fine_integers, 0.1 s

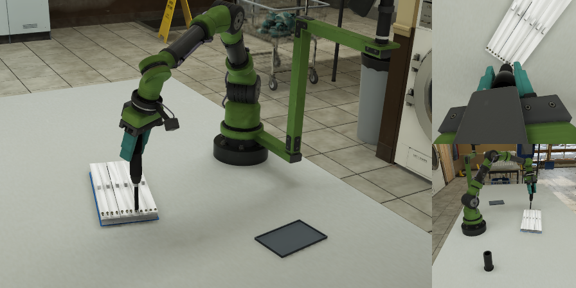R 447 218 947, 16 -26 -95, -86 -50 0, 37. Camera 950 1445 1538, -47 -79 -40, -87 50 3
44668,21772,94696,25700,-14796,4024,3661

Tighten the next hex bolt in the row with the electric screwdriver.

44587,21744,94271,25667,-14749,3957,0
